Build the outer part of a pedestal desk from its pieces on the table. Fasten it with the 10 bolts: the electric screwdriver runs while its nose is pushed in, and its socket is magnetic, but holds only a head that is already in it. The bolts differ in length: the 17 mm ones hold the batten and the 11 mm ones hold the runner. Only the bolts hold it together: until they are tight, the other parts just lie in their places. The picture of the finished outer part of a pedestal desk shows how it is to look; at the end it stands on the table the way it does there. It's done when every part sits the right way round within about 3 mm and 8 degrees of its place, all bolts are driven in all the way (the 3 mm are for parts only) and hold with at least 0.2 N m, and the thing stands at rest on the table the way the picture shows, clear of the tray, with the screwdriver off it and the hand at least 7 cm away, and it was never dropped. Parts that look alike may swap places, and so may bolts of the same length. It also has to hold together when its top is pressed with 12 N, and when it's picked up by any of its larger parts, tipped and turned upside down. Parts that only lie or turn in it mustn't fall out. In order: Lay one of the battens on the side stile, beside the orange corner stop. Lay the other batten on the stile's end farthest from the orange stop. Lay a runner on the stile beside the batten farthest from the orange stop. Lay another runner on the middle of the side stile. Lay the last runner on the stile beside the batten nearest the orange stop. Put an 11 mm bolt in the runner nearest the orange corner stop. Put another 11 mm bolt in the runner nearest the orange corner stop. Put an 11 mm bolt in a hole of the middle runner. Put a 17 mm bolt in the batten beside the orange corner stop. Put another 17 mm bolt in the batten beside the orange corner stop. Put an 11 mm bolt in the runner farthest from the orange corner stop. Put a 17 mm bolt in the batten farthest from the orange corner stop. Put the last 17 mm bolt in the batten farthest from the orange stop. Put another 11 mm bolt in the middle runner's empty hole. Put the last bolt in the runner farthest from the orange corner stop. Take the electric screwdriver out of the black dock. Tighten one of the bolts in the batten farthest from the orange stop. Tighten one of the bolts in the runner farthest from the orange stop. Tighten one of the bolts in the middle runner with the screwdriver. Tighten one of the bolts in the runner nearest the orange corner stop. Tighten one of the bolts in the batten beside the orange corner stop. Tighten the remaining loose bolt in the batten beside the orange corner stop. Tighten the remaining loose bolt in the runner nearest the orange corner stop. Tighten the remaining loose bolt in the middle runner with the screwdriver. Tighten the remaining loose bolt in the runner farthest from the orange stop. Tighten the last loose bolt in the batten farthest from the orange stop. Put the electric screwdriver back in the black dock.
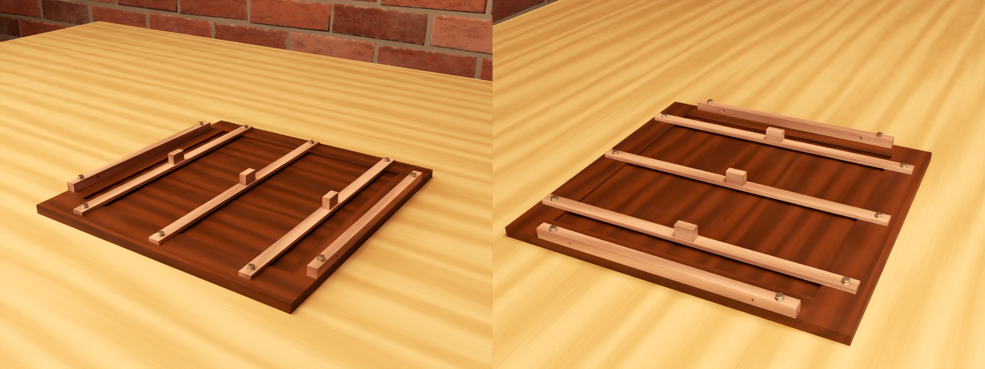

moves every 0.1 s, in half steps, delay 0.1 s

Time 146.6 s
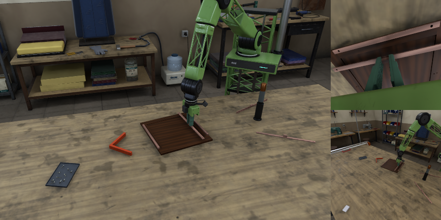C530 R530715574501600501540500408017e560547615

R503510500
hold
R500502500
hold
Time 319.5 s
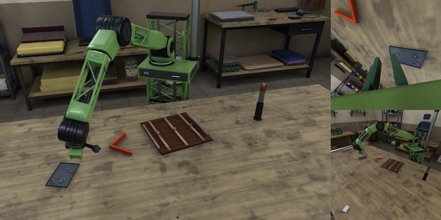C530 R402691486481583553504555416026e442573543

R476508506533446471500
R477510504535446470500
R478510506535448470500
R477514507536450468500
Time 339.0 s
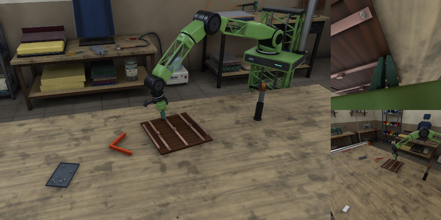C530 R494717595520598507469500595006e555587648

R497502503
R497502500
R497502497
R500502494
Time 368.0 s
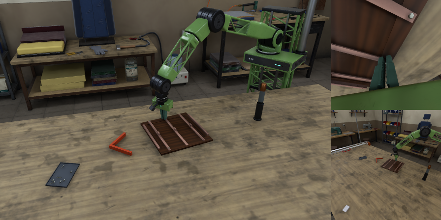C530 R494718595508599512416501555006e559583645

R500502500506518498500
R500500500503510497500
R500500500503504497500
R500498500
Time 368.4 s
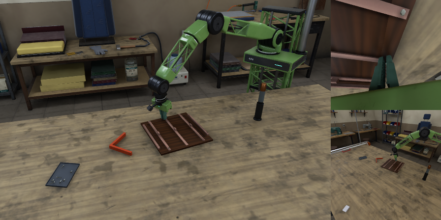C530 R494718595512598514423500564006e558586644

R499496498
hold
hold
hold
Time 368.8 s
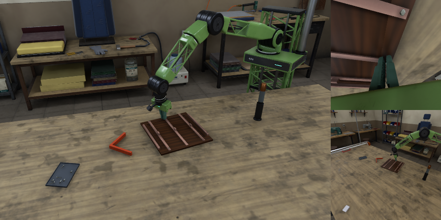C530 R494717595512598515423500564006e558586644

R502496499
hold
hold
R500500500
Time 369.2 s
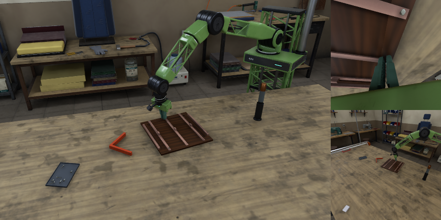C530 R494717595512598515423499564006e558586644

hold
hold
hold
hold
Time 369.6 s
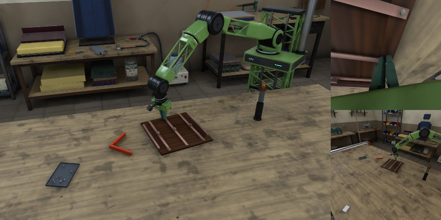C530 R494717595512598515423500564006e558586644

hold
hold
hold
hold
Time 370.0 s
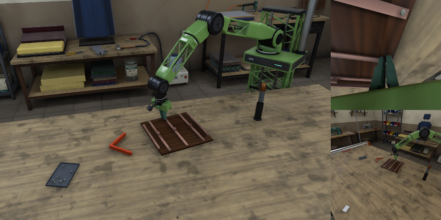C530 R494717595512598515423500564006e558586644

hold
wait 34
R500500500
R500502500
R500502500
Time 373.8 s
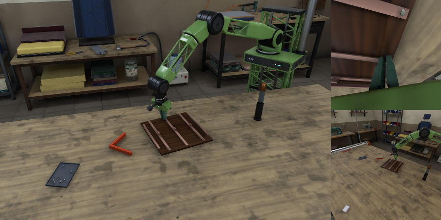C530 R494717595512598515423500564006e558586644

R500502500
hold
hold
hold
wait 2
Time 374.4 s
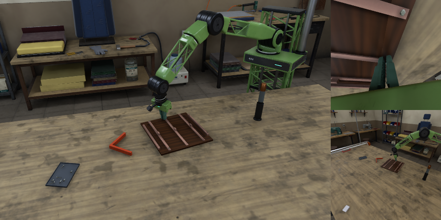C530 R494718595512598515423500564006e558587644

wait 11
R500500500
R500498500500500500514
R500498500500500500505
hold
hold
hold
hold
hold
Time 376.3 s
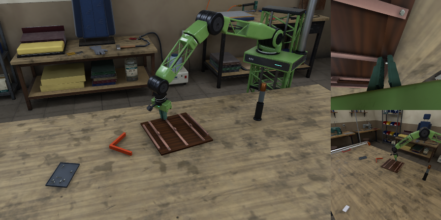C530 R494717595512598515423500564011e558586644

R500496500
R501492502500500500509
R503482503
R504476505500500500509
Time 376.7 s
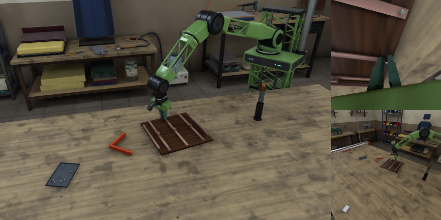C530 R494717595512598515423500564017e559586644

R504476505
R503482503
hold
R500498500
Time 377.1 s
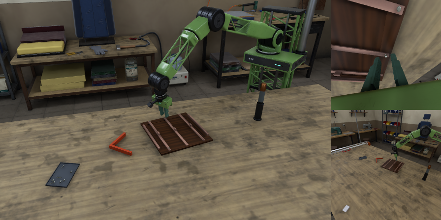C530 R495712596512598515423500564026e560582645

hold
hold
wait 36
R500500500500498500503
R500500500497490500503
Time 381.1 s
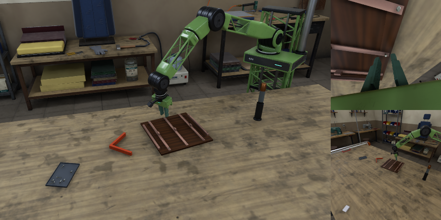C530 R495712596512598515423500564026e560581645

R500500500493478501490
R498500501487458503500
R500502500483440507497
R499500498481432509500
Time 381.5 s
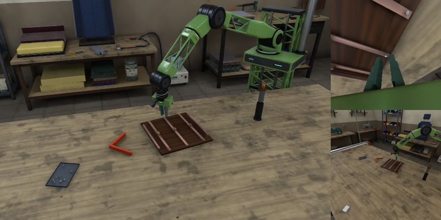C530 R495712596507599510411502545015e560579646

R502500499483428507500
R500502500487426503500
R500500500491422502500
R499500498494420502500
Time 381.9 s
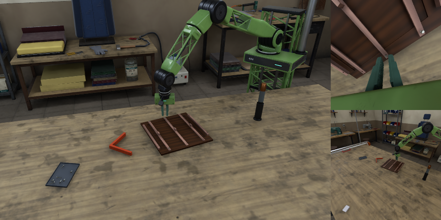C530 R495712596500600501400501492015e562572648

R500500500498420501503
R500502500500418500500
R500502500500418500500
R500502500500418500500
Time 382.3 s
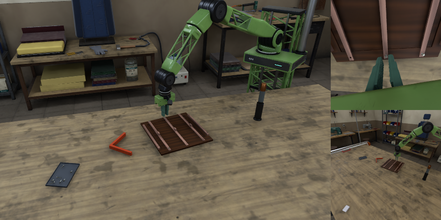C530 R495713596500600499423499437015e562571649

R500502500501418502503
R500502500501418502503
R500500500500418500495
R500500500502418499500
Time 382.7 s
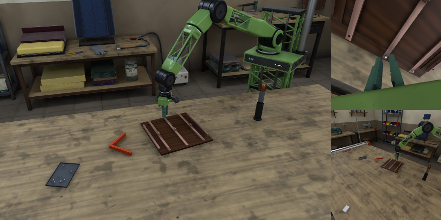C530 R495713596500600499473499404018e562571649

R500502500502418499500
R500502500500418500500
R498502501498418501500
R500502500501418502500
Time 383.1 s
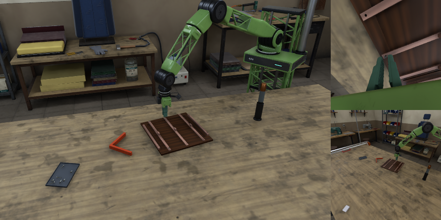C530 R494713596501600499533499405013e561571649

R500502500501418502500
R500500500500418500500
R500500500500418500500
R500500500501418502500
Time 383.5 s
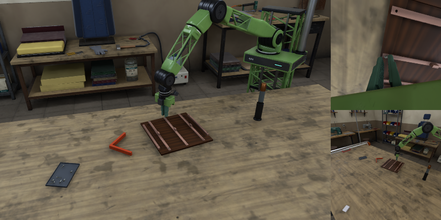C530 R494713596500600500581500441013e561571649

R500502500501418502500
R500500500500418500500
R500502500500418500500
R500502500501418502500
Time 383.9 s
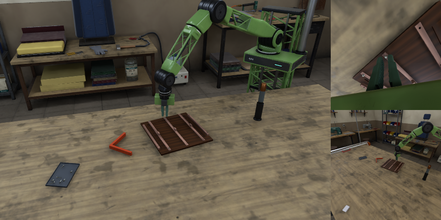C530 R494713595500600500600500498013e561571649

R500502500501418502500
R500500500500418500500
R500500500500420500500
R500500500501420502500
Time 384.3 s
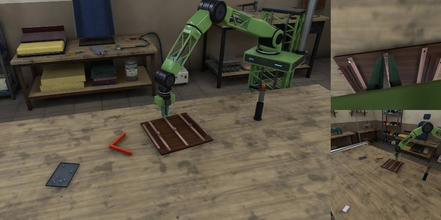C530 R494714595500600500583500556013e561572649

R502502499501418502500
R500502500500418500500
R500502500500418500500
R500500500500418500500
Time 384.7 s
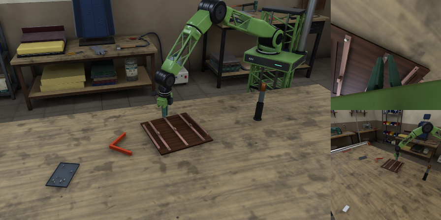C530 R495714595499600500537501593013e561572649

R500500500501420502500
R498502501501426502500
R500502500500444500500
R500500500500462500500
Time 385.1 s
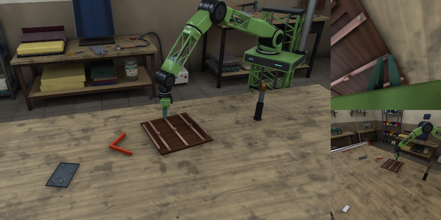C530 R495714595499600500481500598013e561572649

R501500502500480500500
hold
R500500500
hold
hold
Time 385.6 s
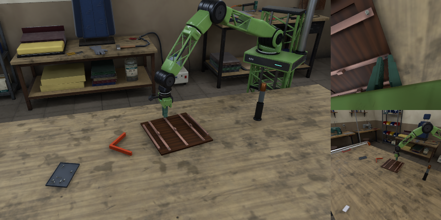C530 R495714595499600499469500595013e561572649

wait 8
R500504500
R500508500
R500512500
R500510500
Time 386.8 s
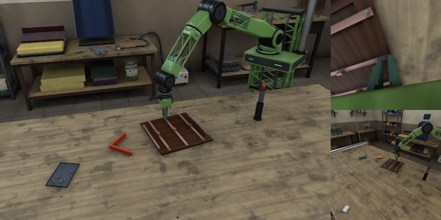C530 R495715595499600499469500595013e561572649

R500506500
R500504500
R500504500
R500504500
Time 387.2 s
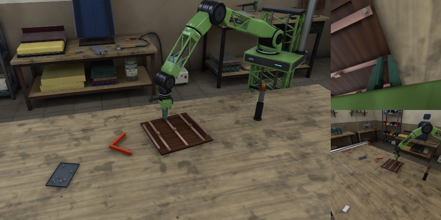C530 R495717595499600499469500595013e561574648

hold
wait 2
R500502500502500499487
hold
hold
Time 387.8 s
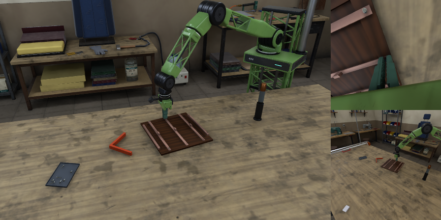C530 R495717595500600500469500595007e561574648

hold
R500500500
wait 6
R500502500500500503500
hold
hold
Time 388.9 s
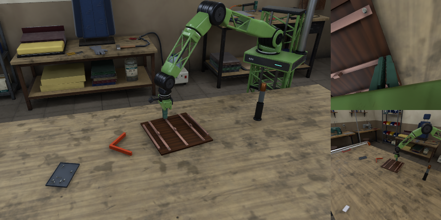C530 R495717595499600500469500595006e561574648

hold
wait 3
R500502500500504500500
R500504500500512500500
R500504500500526500500
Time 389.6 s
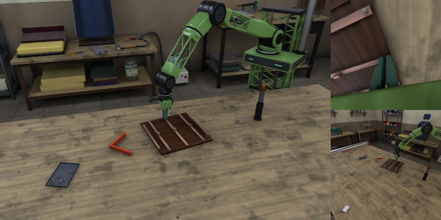C530 R495717595499600500470500595006e561574648

R502504499500542500500
R502504499500558500500
R500504500500568500500
R500504500499572498500
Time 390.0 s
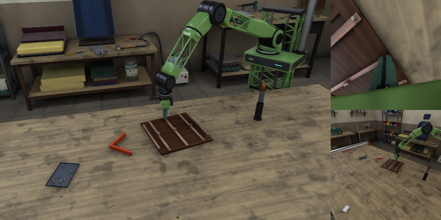C530 R495717595498600500499500600006e561574648

R500504500500574500500
R500504500500574500500
R500504500500574500500
R500504500499574498500
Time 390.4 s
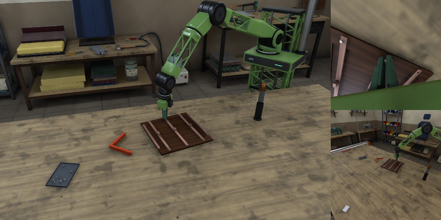C530 R495717595498600501550500587006e561574648

R500504500500574500500
R500504500500574500500
R500506500500574500500
R500506500499574498500
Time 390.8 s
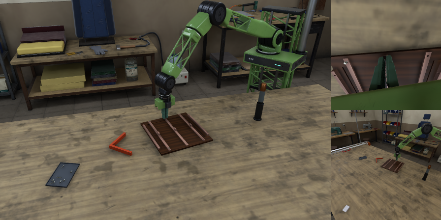C530 R494717595499600501587500549006e561574648

R500506500500574500500
R501506502500574500500
R503506500500574500500
R501506502499576498500
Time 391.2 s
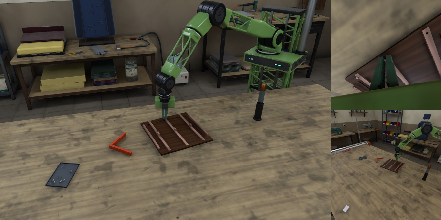C530 R494717595499600501600501497006e561575648

R501506502500576497500
R501506502500574497500
R503506500500574500500
R503506500500574500500
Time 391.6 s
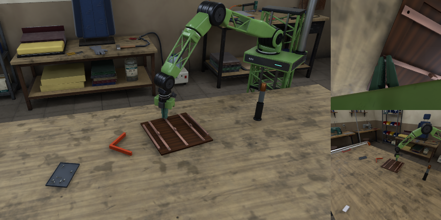C530 R494717595501600501583500445006e560575648

R503506500499574498500
R503506500499574498500
R503506500502574499500
R503506500502574499500
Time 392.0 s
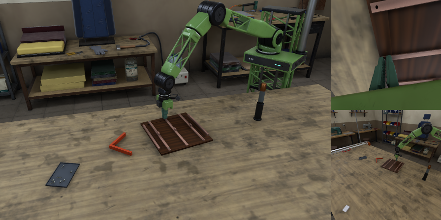C530 R494717596500600500543500410006e560575648

R503506500499574498500
R503506500499574498500
R503506500499574498500
R502504499499574498500
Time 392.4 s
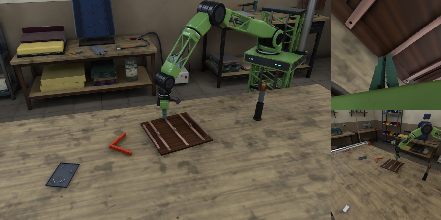C530 R494717596501600500490500400006e560575648

R502506499499576498500
R502504499500576500500
R502504499500574500500
R502504499499574498500
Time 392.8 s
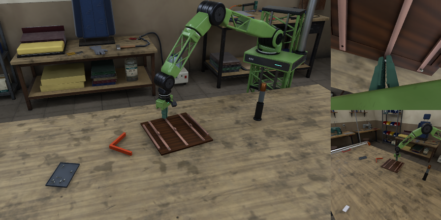C530 R494717596500600499440500420006e560574648

R503504497499574498500
R502504499500574500500
R502504499500574500500
R502504499499574498500
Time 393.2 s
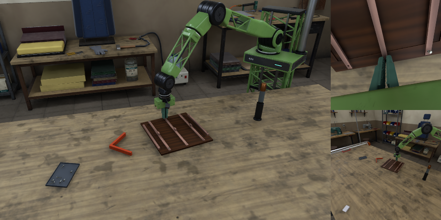C530 R495717596500600499407500463006e560574648

R502502499499574498500
R502500499500574500500
R502498499498574501500
R502498499498572501500
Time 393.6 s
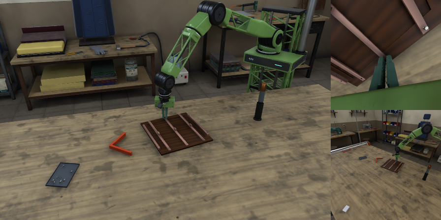C530 R495717596500600499401500516006e561574648

R500496497499566498500
R499496498499554498500
R499498498500538500500
R500498500500522500500
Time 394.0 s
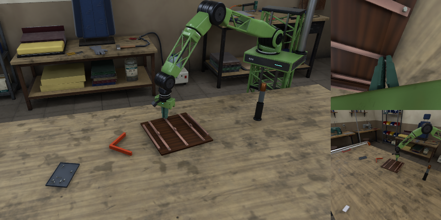C530 R495717595499600499420500559006e561574648

R500498500500510500500
hold
hold
hold
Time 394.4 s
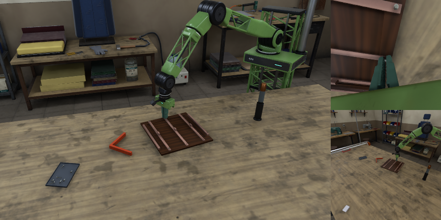C530 R495717595499600499426500568006e561574648

hold
hold
hold
hold
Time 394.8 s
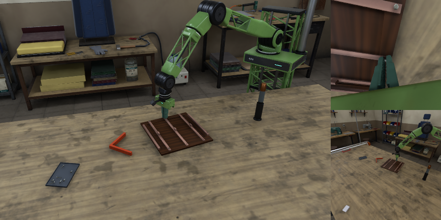C530 R495717595499600499426500567006e561574648

hold
hold
R500500500
R500502500
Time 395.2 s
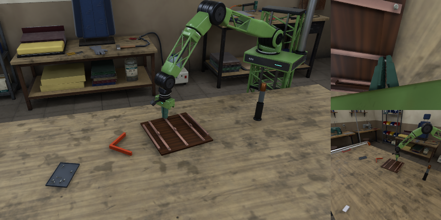C530 R495717595499600499426500567006e561574648

R500504500
hold
hold
hold
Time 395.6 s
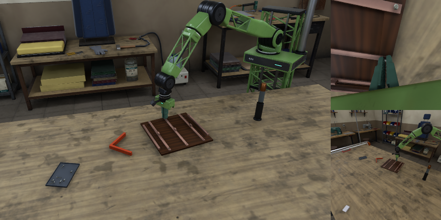C530 R495717595499600499426500567006e561574648

hold
hold
hold
hold
